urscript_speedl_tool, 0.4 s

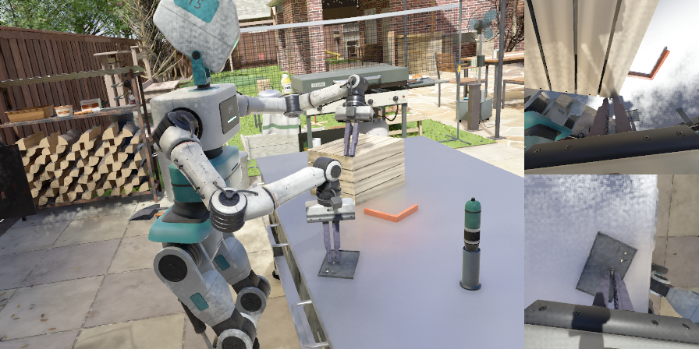R 136 602 1116, 0 100 0, -100 0 6, 10. L 269 415 1523, -24 88 -42, 87 0 -49, 12. Base. Camera 1380, -3 29 96, 99 11 0

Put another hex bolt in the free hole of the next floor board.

speedl(in_tool([0.000, -0.001, 0.010, 0.00, 0.00, 0.00]), a=5) # right
rq_move(255) # right
speedl(in_tool([0.000, 0.000, 0.000, 0.00, 0.00, 0.00]), a=5) # left
rq_move(231) # left
set_base([0.000, 0.000, 0.000])
